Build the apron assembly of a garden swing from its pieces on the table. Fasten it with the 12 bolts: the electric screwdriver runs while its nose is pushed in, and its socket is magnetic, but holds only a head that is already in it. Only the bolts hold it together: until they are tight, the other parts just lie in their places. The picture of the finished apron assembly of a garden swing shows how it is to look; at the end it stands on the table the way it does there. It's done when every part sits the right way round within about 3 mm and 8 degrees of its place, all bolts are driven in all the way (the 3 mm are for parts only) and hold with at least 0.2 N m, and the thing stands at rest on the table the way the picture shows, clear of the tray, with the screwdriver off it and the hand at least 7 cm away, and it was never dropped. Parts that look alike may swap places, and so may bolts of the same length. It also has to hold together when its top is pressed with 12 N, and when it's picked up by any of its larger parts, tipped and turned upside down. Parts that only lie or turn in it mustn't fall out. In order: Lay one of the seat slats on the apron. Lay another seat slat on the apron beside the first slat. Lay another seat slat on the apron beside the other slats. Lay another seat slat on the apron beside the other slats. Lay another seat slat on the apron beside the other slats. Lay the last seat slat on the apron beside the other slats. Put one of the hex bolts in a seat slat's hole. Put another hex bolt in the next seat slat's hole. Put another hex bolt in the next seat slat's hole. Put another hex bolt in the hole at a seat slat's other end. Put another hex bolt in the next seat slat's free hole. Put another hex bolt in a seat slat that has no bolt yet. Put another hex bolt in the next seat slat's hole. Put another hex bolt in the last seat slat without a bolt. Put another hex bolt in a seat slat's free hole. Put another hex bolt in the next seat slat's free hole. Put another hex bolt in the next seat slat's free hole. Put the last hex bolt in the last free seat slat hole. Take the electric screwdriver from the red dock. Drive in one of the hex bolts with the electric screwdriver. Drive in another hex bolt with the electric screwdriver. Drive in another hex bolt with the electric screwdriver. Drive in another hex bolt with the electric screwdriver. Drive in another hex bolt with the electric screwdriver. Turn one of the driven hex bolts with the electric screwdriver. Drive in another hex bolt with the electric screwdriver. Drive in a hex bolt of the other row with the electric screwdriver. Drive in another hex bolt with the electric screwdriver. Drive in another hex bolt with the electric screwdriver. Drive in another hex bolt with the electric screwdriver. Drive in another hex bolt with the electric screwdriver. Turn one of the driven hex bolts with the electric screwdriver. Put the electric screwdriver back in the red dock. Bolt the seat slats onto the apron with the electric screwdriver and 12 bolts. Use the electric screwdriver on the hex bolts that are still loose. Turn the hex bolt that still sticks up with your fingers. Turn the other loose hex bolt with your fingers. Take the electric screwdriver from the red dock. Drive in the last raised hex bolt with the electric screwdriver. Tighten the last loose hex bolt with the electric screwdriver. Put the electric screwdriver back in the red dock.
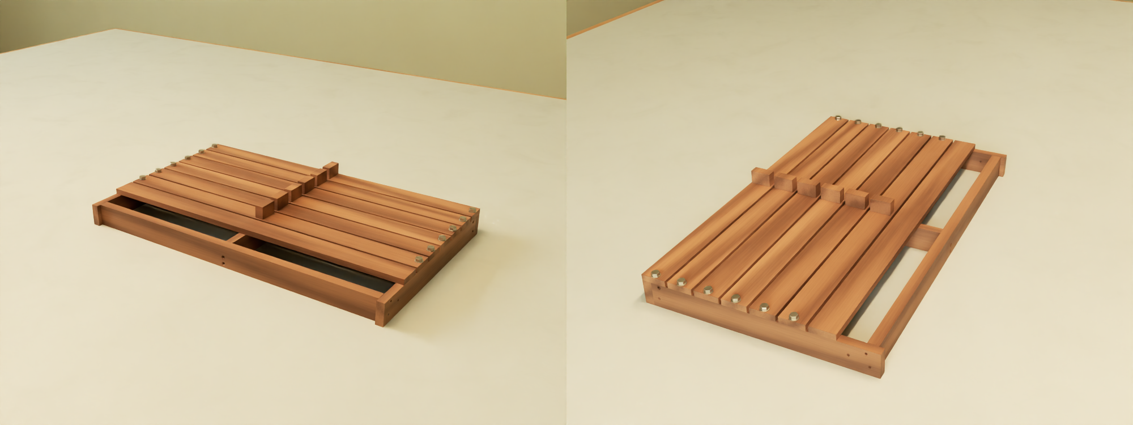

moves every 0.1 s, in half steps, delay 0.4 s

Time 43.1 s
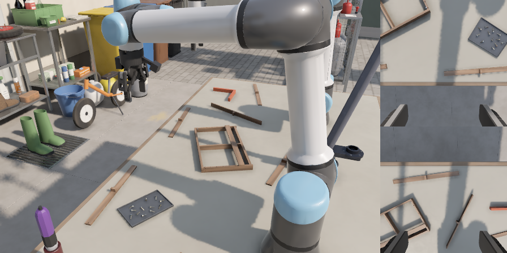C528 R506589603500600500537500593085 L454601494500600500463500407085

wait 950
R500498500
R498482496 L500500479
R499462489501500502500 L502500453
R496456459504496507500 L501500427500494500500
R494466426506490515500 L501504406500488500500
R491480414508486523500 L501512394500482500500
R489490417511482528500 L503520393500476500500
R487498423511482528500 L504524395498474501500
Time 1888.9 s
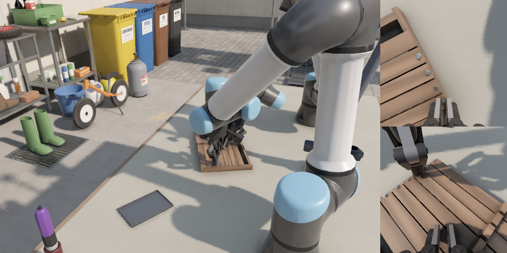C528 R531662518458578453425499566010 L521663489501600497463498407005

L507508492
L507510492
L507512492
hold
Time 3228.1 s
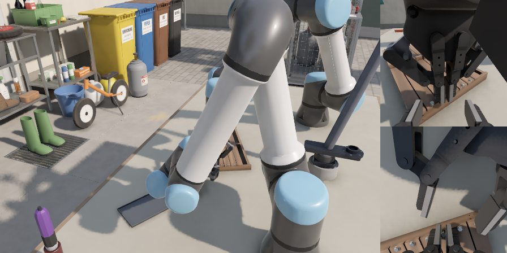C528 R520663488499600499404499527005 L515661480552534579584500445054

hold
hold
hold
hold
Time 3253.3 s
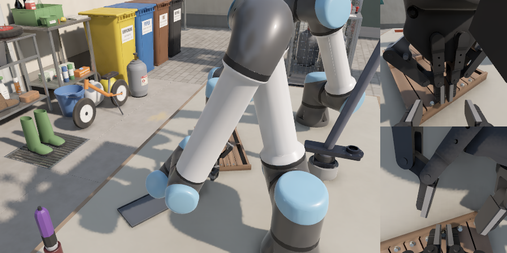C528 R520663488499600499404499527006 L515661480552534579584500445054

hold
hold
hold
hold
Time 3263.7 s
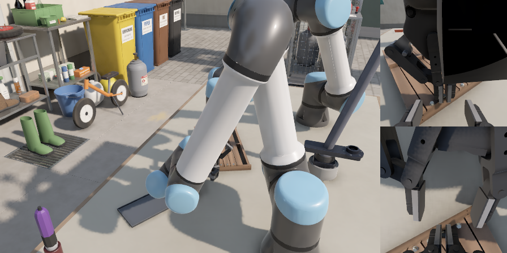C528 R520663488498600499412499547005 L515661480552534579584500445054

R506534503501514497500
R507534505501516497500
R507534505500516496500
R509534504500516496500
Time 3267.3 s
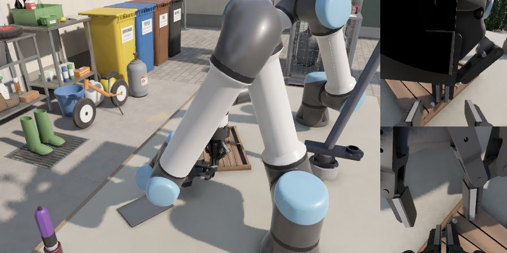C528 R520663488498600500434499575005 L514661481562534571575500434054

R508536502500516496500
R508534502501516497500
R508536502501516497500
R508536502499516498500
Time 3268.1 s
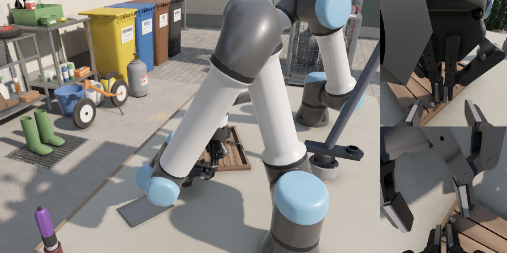C528 R520663488498600500447499585005 L514661481562534571575500434054

R510536501501514497500
R510536501498514496500
R510536501498516496500
R510536501501516497500
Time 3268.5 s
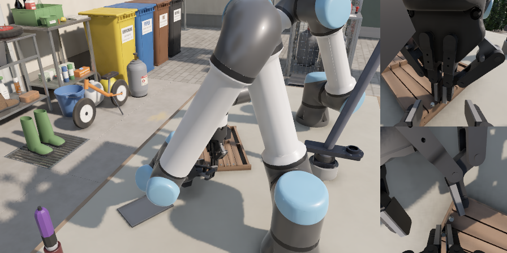C528 R520663488498600501456498590005 L514661481562534571575500434054

R510536501501516497500
R510536501498514496500
R510536501498514496500
R510536501501516497500
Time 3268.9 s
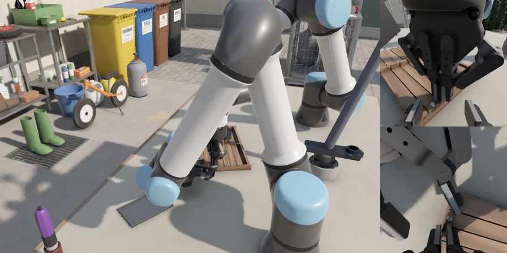C528 R520663488498600501465499594005 L514661481562534571575500434054

R512538500501516497500
R512538500498514496500
R512536500498514496500
hold
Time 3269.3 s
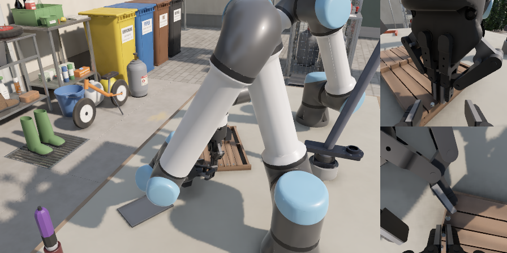C528 R520663488498600501475499597005 L514661481562534571575500434054

R512536500500506496500
hold
hold
R512536500501500497500
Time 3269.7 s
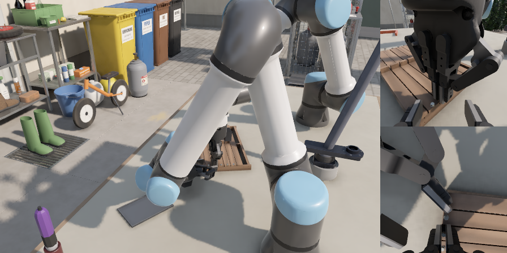C528 R520663488498600501484499599005 L514661481562534571575500434054

hold
hold
hold
L499502503500504500500
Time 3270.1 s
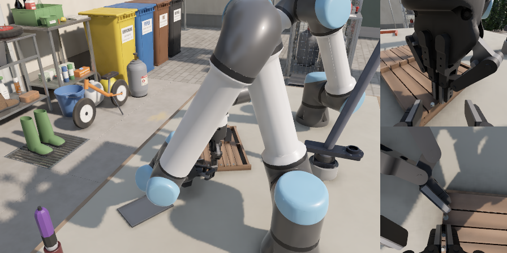C528 R520663488498600501485499599005 L514661481562534571575500434054

L496502505500514500500
L494500506499524498500
L494500506500528500500
L494500506500528500500
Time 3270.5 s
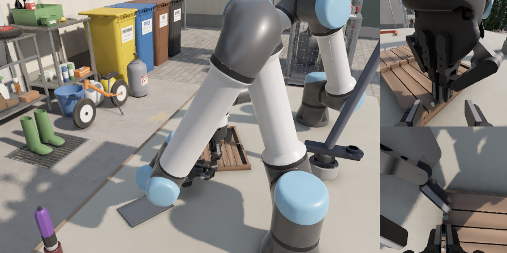C528 R520663488498600501485499599005 L514661481563534570574500433054

L494500506500526500500
L495500507501528497500
L495502507501528497500
L495502507500528500500
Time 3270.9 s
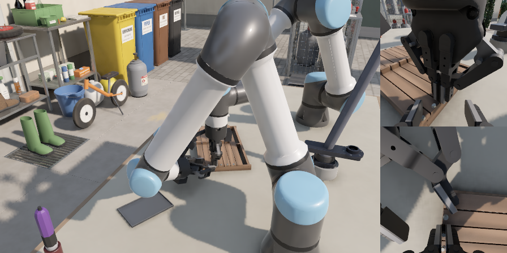C528 R520663488498600501485499599005 L513661482575534557561500420054

L496500509500528500500
L496500509500528500500
L497500506500524500500
hold
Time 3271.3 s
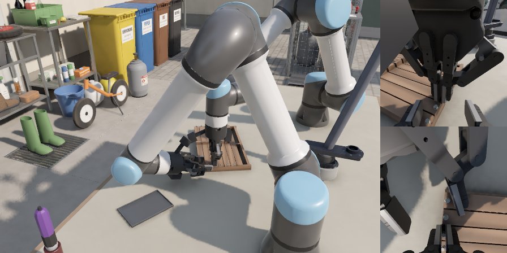C528 R520663488498600501485499599005 L511661484585534540543500410054

hold
hold
hold
hold
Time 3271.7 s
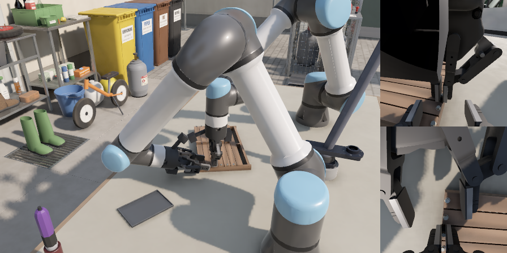C528 R520663488498600501485499599005 L511661485590534526528500404054

L498502501
L498502501500502500500
hold
hold
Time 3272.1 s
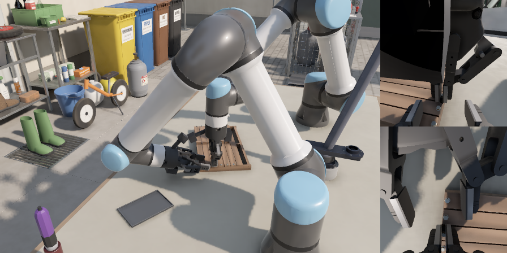C528 R520663488498600501485499599005 L511661485590534526528500404054

hold
hold
hold
hold
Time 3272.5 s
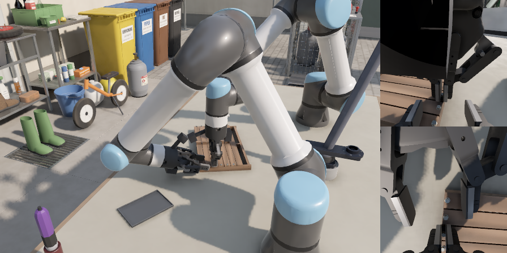C528 R520663488498600501485499599005 L511661485591534526527500404054

hold
hold
L503500501
L505500502
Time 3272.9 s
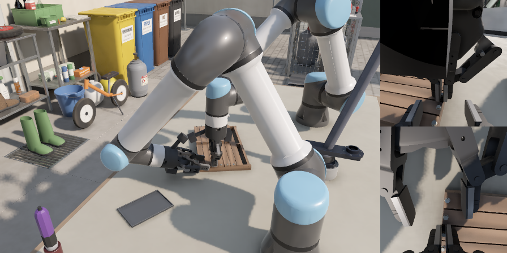C528 R520663488498600501485499599005 L511661485590534526527500404054

L508502502
L509502504
L510502506
L511502503500498500500
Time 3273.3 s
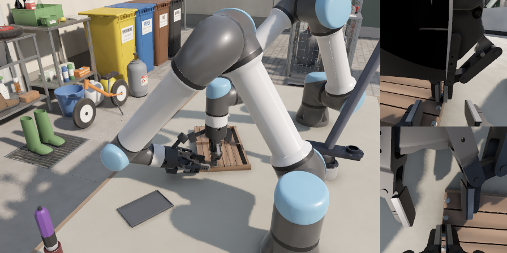C528 R520663488498600501485499599005 L511661485590534526527500404054

L511502503
L509500504
L511502503
L511502503
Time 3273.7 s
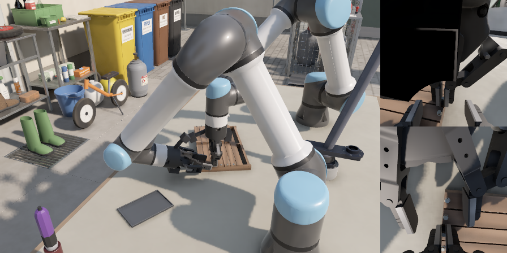C528 R520663488498600501485499599005 L513661486590534526528500404054

L512502505
L510502506
L509502504
L506500503
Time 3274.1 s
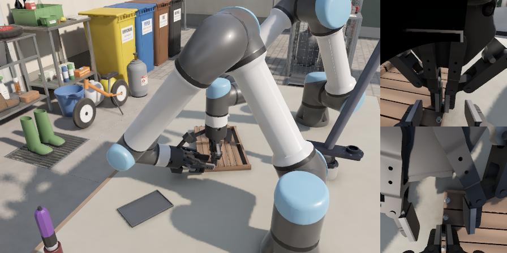C528 R520663488498600501485499599005 L516662487590534526528500404054

hold
hold
L502500499
hold
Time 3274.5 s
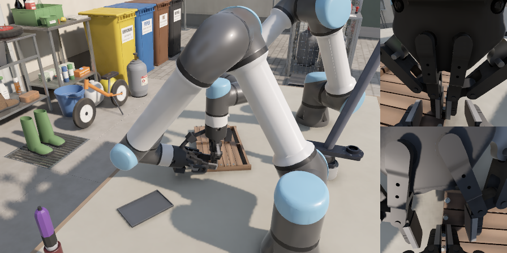C528 R520663488498600501485499599005 L518662488590534526528500404055

hold
hold
hold
hold
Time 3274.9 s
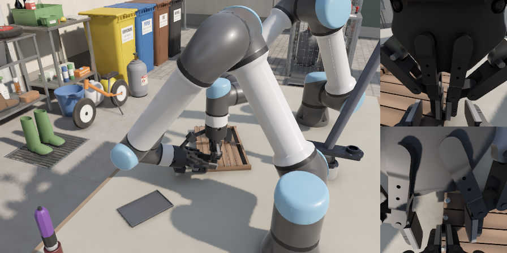C528 R520663488498600501485499599005 L518662488590534526528500404054

hold
hold
L500500500499498498460
L500500500499500498460
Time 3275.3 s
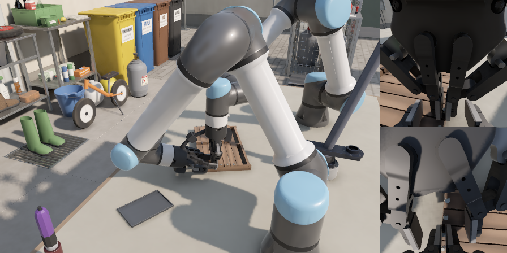C528 R520663488498600501485499599005 L518662488590534526528500404054

L500500500500500500460
L501500502500500500468
hold
hold
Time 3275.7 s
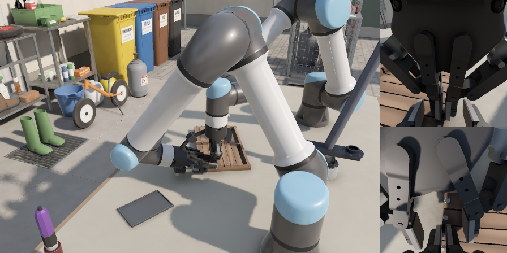C528 R520663488498600501485499599005 L518662488590534526528500404032

hold
hold
hold
hold
